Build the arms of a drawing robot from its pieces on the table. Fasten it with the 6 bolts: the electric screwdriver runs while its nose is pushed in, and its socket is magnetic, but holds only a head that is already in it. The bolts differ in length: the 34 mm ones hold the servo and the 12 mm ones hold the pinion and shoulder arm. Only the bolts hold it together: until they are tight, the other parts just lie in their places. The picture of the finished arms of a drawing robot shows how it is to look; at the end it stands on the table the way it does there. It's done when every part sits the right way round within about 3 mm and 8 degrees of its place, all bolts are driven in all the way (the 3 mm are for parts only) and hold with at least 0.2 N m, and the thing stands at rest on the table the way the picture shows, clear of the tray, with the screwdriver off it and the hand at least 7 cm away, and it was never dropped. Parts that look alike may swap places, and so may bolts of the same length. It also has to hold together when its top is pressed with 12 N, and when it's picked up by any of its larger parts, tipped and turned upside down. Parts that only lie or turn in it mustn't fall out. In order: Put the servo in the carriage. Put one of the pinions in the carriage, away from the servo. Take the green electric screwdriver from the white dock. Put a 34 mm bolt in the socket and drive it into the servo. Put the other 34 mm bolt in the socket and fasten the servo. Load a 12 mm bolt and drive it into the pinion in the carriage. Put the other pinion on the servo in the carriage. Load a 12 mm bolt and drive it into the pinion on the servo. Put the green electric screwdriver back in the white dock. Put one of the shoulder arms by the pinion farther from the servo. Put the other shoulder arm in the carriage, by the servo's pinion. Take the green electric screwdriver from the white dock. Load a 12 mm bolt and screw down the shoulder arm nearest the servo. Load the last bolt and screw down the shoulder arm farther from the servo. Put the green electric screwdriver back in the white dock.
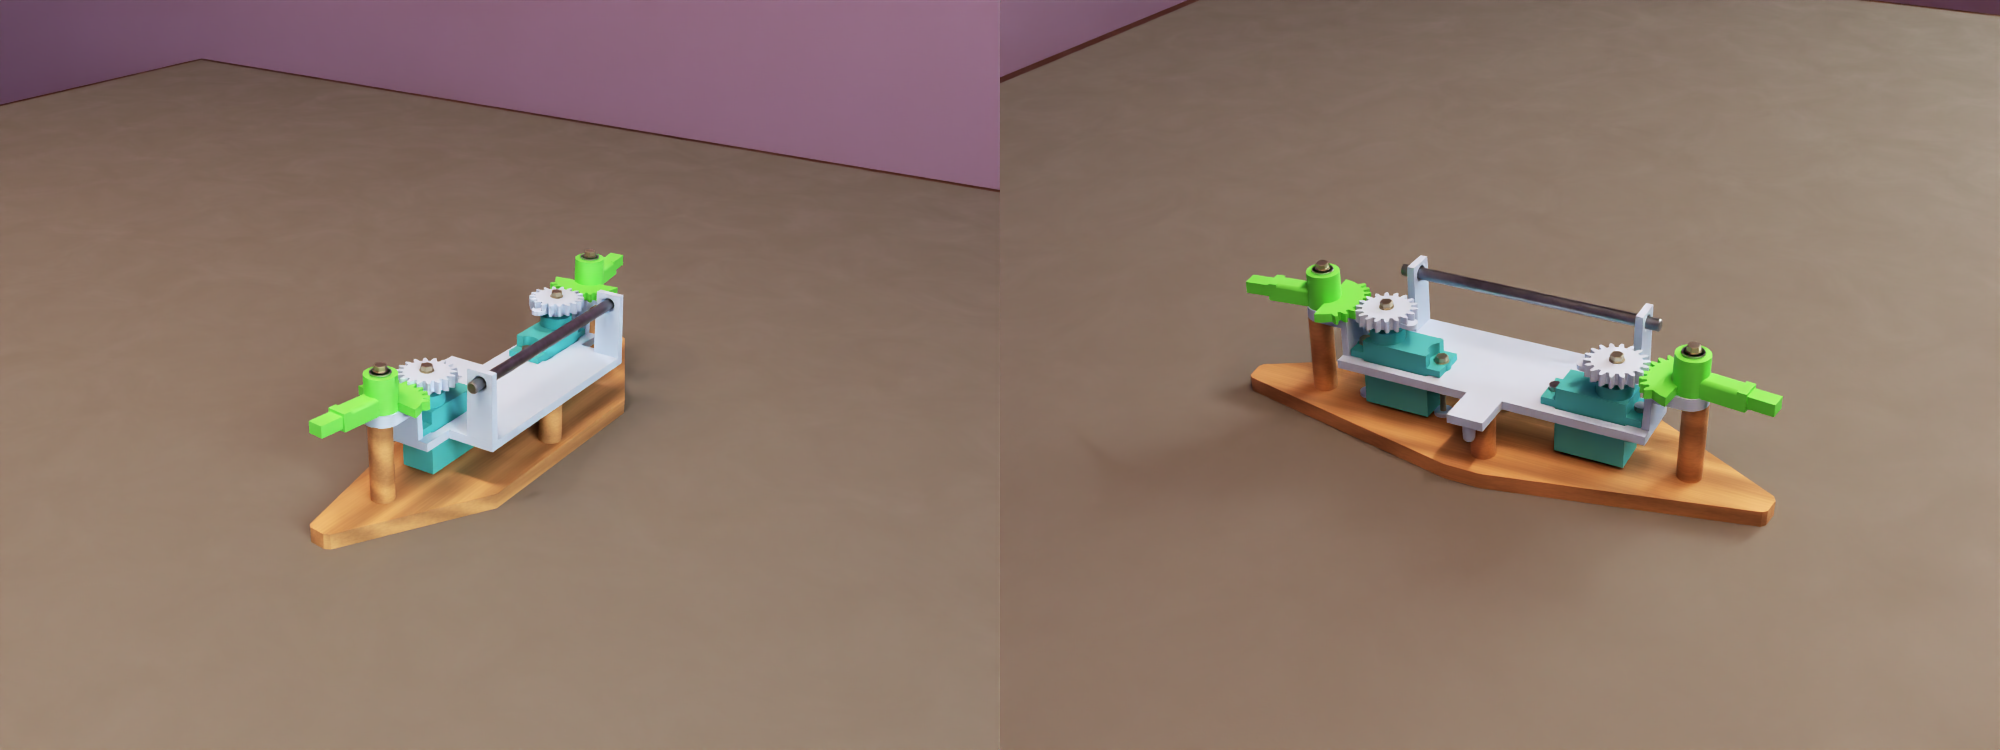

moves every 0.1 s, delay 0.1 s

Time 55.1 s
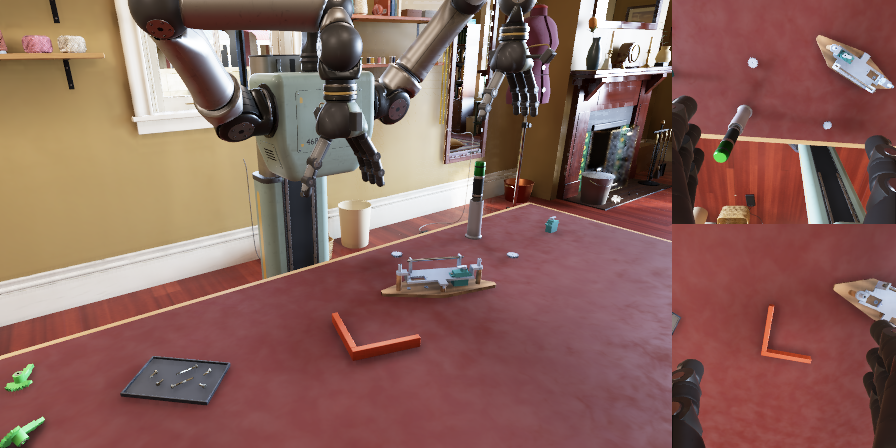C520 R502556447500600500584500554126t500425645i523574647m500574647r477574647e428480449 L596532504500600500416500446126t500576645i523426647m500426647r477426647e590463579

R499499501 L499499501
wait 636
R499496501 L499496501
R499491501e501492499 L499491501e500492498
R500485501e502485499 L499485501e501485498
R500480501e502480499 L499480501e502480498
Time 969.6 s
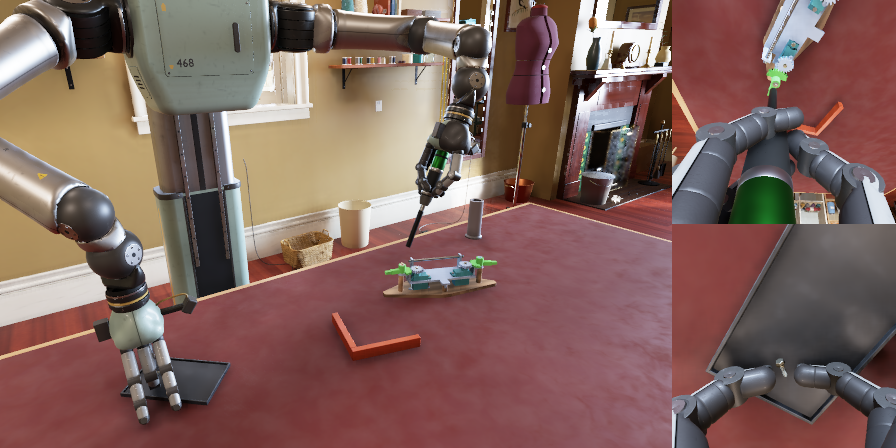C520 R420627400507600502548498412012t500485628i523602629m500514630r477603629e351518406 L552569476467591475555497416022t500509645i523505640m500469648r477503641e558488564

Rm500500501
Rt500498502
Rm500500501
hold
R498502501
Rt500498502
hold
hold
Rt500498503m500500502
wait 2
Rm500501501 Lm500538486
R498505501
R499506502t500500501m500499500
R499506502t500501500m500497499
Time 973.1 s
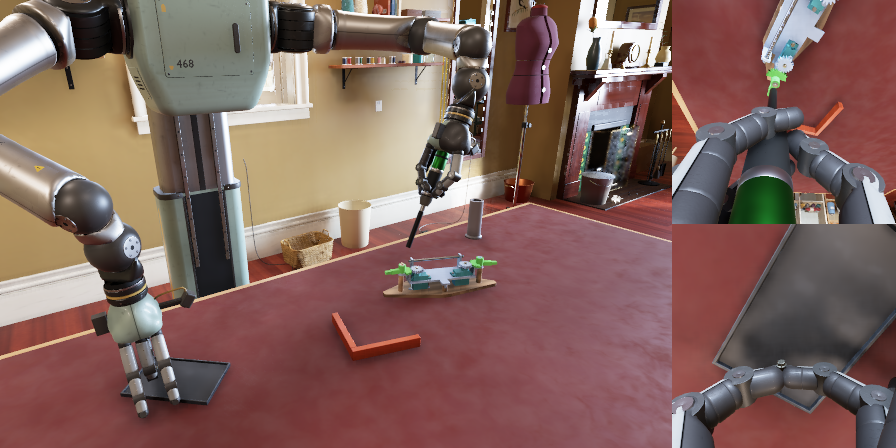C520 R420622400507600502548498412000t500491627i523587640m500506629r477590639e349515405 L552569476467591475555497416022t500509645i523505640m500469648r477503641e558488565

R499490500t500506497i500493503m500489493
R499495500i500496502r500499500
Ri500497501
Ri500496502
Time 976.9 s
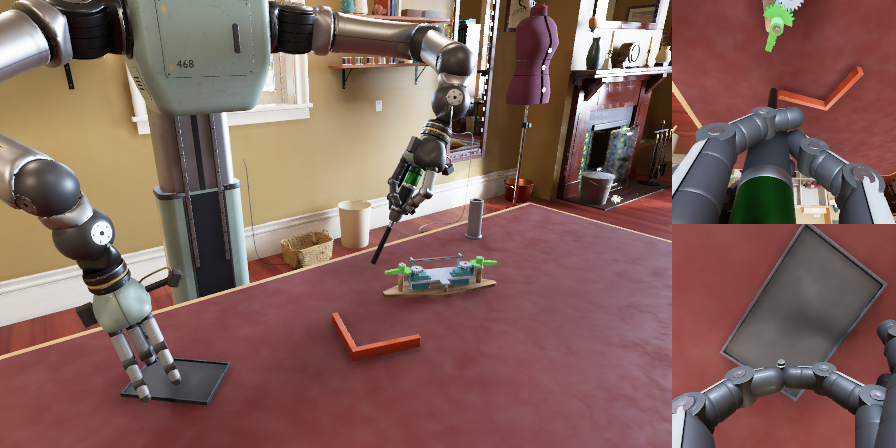C520 R423615398523597513551499414000t500492628i523578645m500505629r477584643e341511407 L530575461456584468555497417022t500509645i523505640m500469648r477503641e559495556

R503500497506498491500t500503499i500501499m500492495 L462508475495500507500
R503503497506499491500t500501500i500505498m500496497r500507495 L462509475496500506500
R503504497506499491500i500509496m500495496r500510494 L461510474496500506500
R503506498505499493500i500509495r500511493 L461510474495500506500
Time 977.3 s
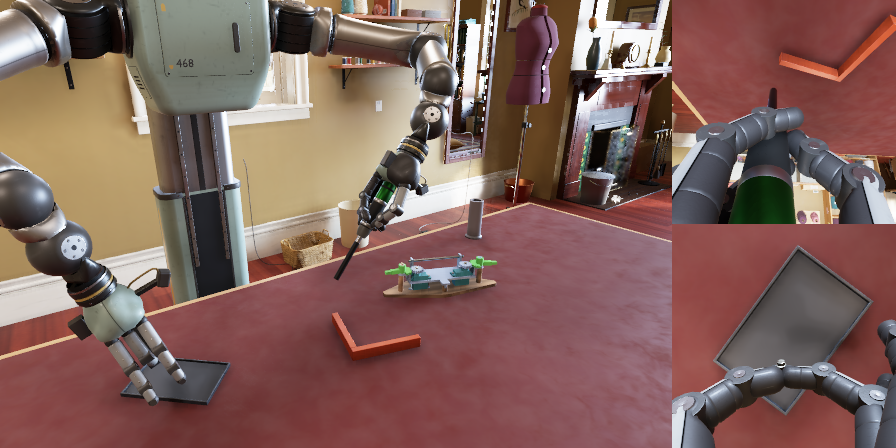C520 R425615396535591522553500415000t500491628i523581644m500505629r477585643e340512408 L513579450448577463556498417022t500509645i523505640m500469648r477503641e558502547

R503506498504499494500i500507496 L461509474495500507500
R501505499503499496500i500505496r500506495 L463508475495500507500
R500503500502499497500i500504497 L464508476495499506500e493518477
R500501501r500501499 L464509476495499506500
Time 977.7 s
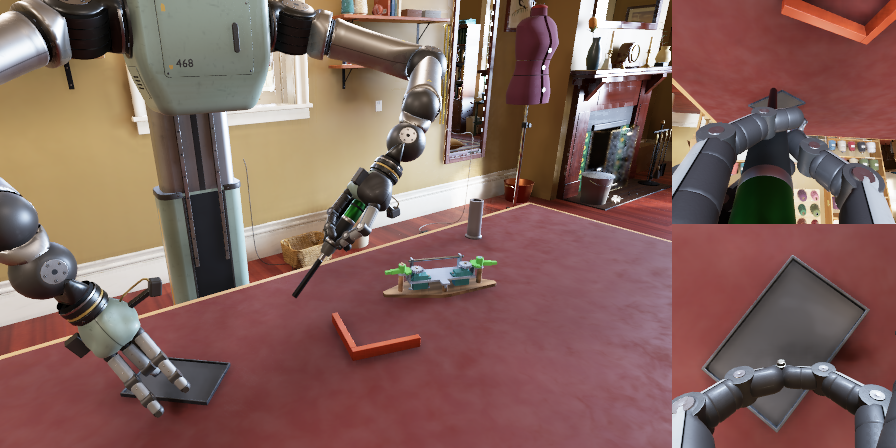C520 R426618395541587527555500416000t500491628i523589639m500505629r477594636e341514408 L496584438440569458556498417022t500509645i523505640m500469648r477503641e555510537

Rr500497502 L462509476495500507500
L462510476496500506500
Ri500501500 L462509476496500506500
L461508476495500506500
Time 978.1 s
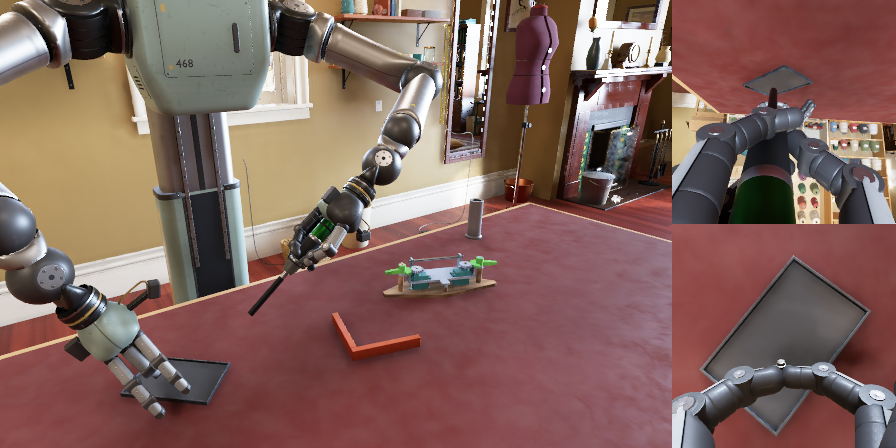C520 R426618395542586528555500416000t500491628i523591637m500505629r477593637e341514408 L480588427434560454556498417022t500509645i523505640m500469648r477503641e550520527

L461508477495499506500
L465508479496499506500t500477487
L470508480497500505500
L477507484
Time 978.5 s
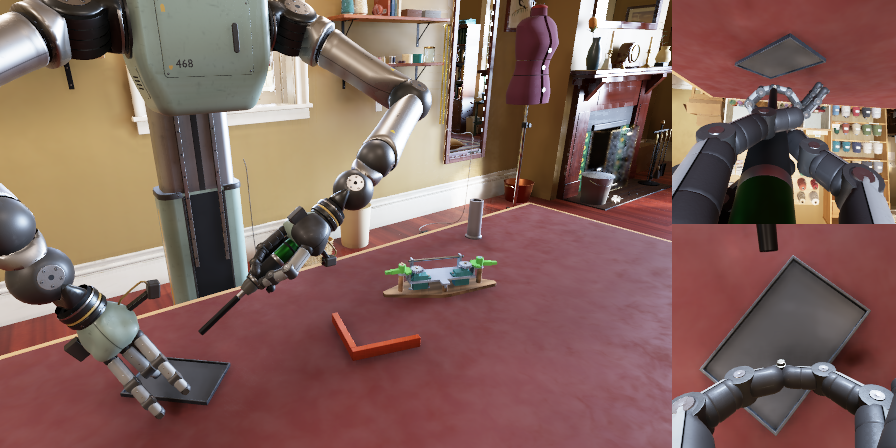C520 R426618395542586528555500416000t500491628i523592638m500505629r477592637e341514408 L462592416429550451557499418022t500509645i523505640m500469648r477504641e541529518

L483507489499500501500e488506483
L490505493m500537486r500501499
L494503497
hold
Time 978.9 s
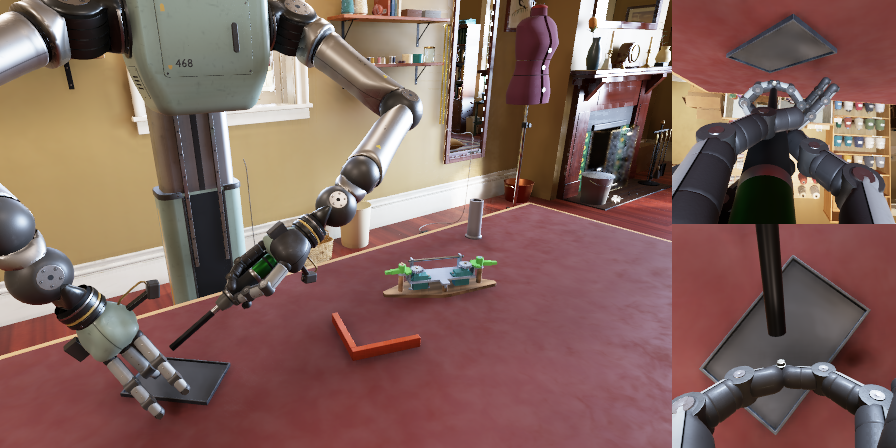C520 R426618395542586528555500416000t500491628i523592638m500505629r477592637e341514408 L457595412428549450556499417022t500509645i523505640m500469648r477504640e537531513

hold
hold
hold
hold
Lr500500501
hold
hold
hold
Lr500501499
hold
hold
Lr500499500
Lm500538486
hold
hold
Lr500501499
hold
hold
hold
hold
Lt500476487r500500501
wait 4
Lr500501499
hold
hold
hold
Lr500499500
hold
hold
hold
L500499501499500500500r500501500
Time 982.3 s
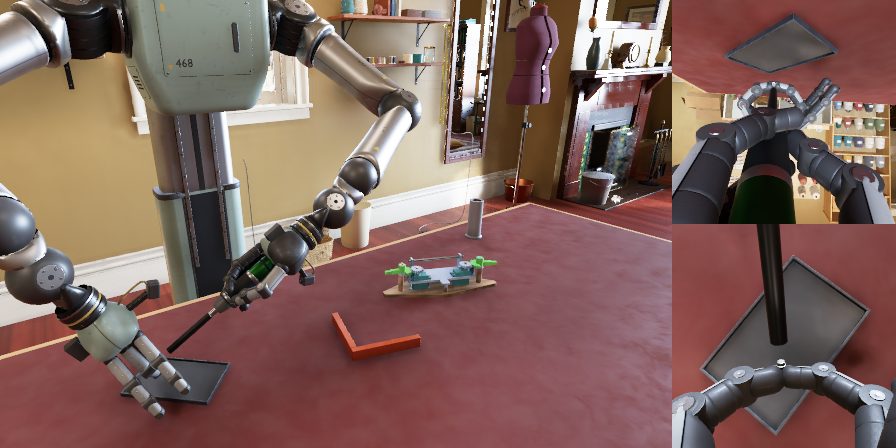C520 R426618395542586528555500416000t500491628i523592638m500505629r477592637e341514408 L456595412429549450557499418022t500509645i523505640m500469648r477504640e537531513

L499499501495503497500
L497501500491507494500
L495502498485511490500
L493503498482513487500
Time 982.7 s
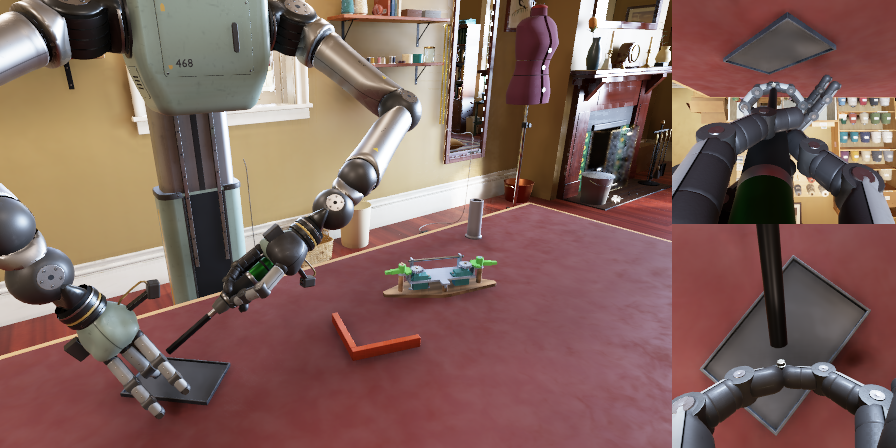C520 R426618395542586528555500416000t500491628i523592638m500505629r477592637e341514408 L455596411428548450548483414022t500509645i523505640m500469648r477504640e537531511

L494502499485511489500
L496501499490507493500
R500498502 L497501500495503497500
hold
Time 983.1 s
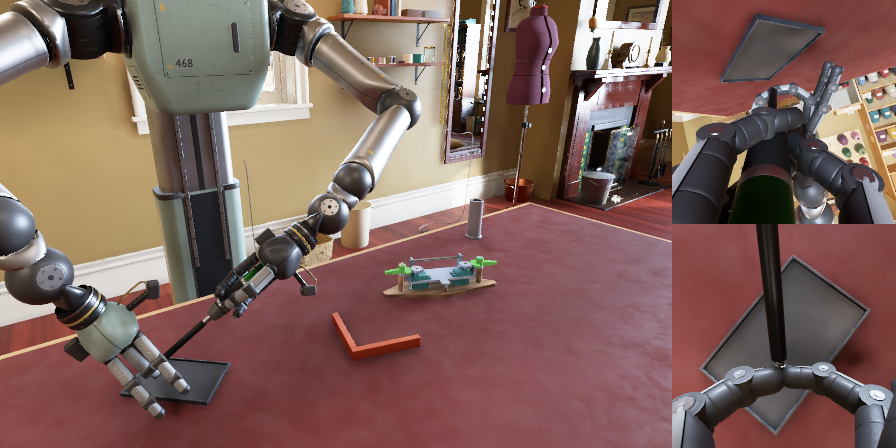C520 R426618395542586528555500416000t500491628i523592638m500505629r477592637e341514408 L453598410428549451535464413022t500509645i523505640m500469648r477504640e536530508

Rt500500501 L499499501
hold
hold
L500500501501499501500
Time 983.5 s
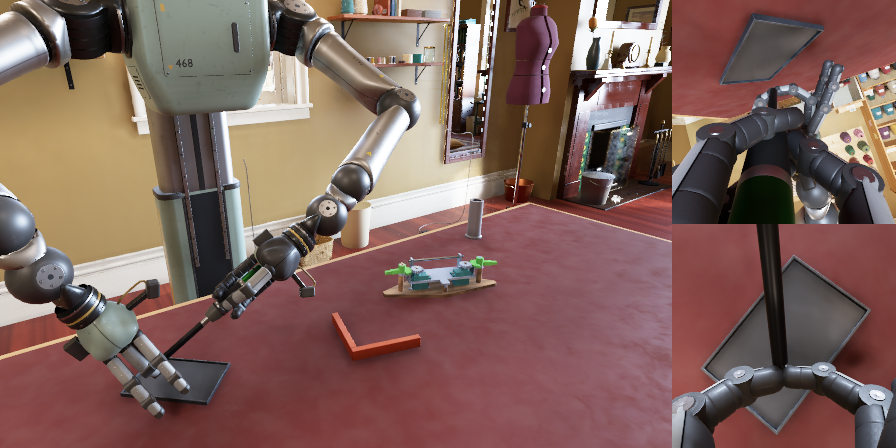C520 R425618395542586528555500416000t500491628i523592638m500505629r477592637e341514408 L452598410428548451535464414022t500509645i523505640m500469648r477504640e536530508

L500500501505496503500
Rt500501500 L501500501510493506500t500476486m500538485
Rm500494495r500499501 L501501501512492508500
Rt500502499i500499501m500493494r500497502 L501501501512492508500
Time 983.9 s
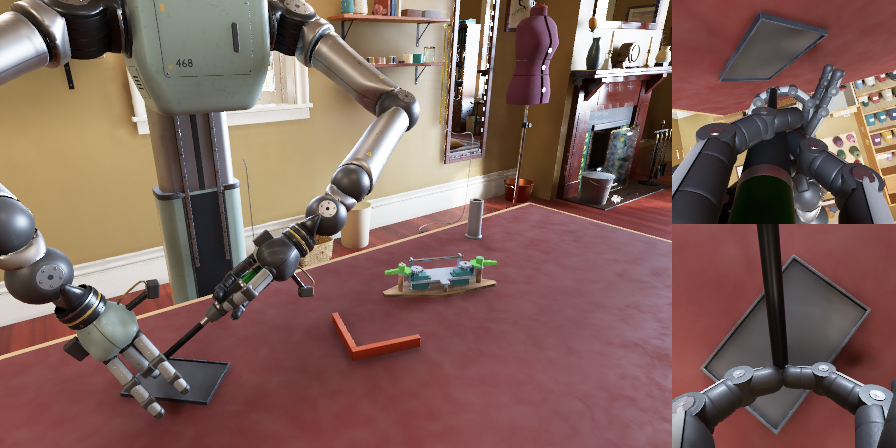C520 R426618395542586528555500416000t500491628i523592638m500505629r477592638e341514408 L453598410428549451544478413022t500509645i523505640m500469648r477504640e535532509

Rt500503499i500498501m500492494r500496502 L501500502512491508500
R500499501m500491493r500497502 L500500502512491508500
Rt500504499i500498501m500490493r500496502 L500500502512491508500
Rt500504498i500496503m500489492r500495503 L501500502512492508500
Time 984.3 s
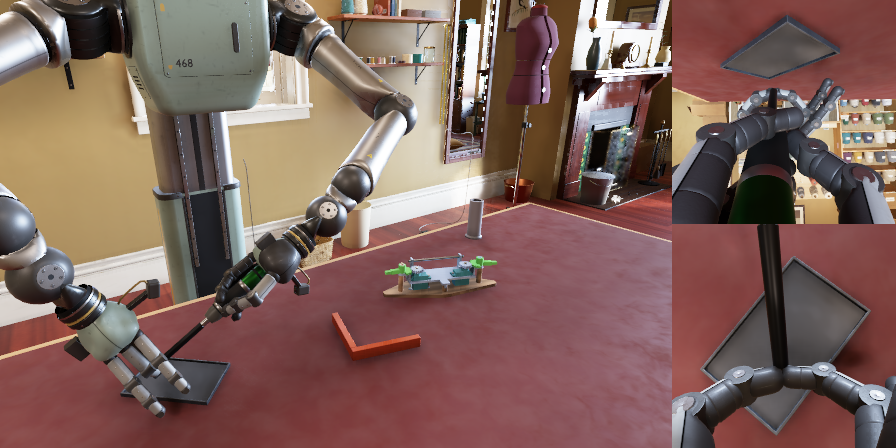C520 R426618395542586528555500416000t500491628i523590639m500505629r477588640e341514408 L453599410429550450557499418022t500509645i523505640m500469648r477504640e534534511

Rt500505498i500494503r500495503 L501500502512492509500
Ri500495503m500488491r500495503 L501500502512491509500r500499500
Ri500497502r500495502 L500500503512491508500
Rt500503499i500496502m500492493r500497501 L500499503512491508500
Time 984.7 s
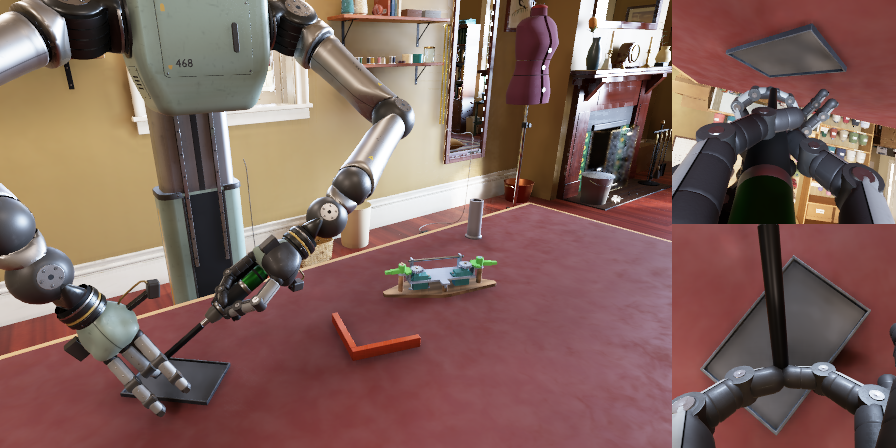C520 R426618395542586528555500416000t500492628i523585642m500505630r477581644e341514408 L453600410429550450566522428022t500509645i523505640m500469648r477504640e533537512

R500499501t500501500i500500499m500495496r500503498 L500499503512492508500
Ri500503498m500494495r500507496 L500500502512492508500r500501500
Rt500502500i500506497m500493495r500507496 L500500502512492508500
Ri500504498m500492493r500504498 L500499502512491509500
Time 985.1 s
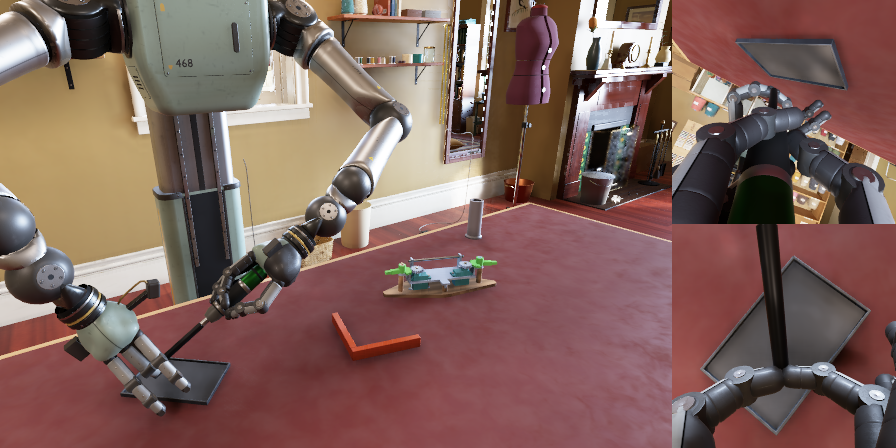C520 R426618395542586528555500416000t500491628i523585642m500505630r477585641e341514408 L453600411430551450570539441022t500509645i523505640m500469648r477504640e531538513

Rt500503499i500500499m500491493r500501500 L500499502512491509500
Ri500499500 L500499503512492508500
Ri500499501r500498501 L500499503512492508500
Rt500504499i500498501m500490492r500497501 L499500503511492508500
